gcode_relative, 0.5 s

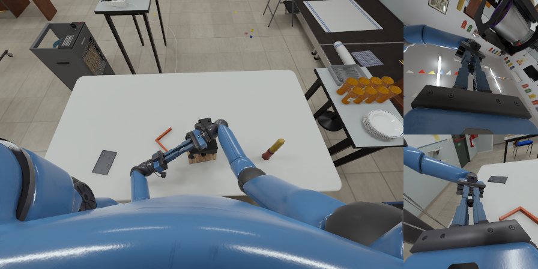R 394 136 227, -49 83 -27, 87 50 -4, 16. L 381 155 218, 49 -83 26, 85 39 -36, 17. Base. Camera 94 6 977, 46 4 -89, 9 -100 0

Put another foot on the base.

T1 G91 G1 X0.3 Y0.1 Z-0.2 A0.0 B0.0 C0.0 S0.3
T2 G91 G1 X0.2 Y0.0 Z-0.4 A0.0 B0.0 C0.0 S29.7
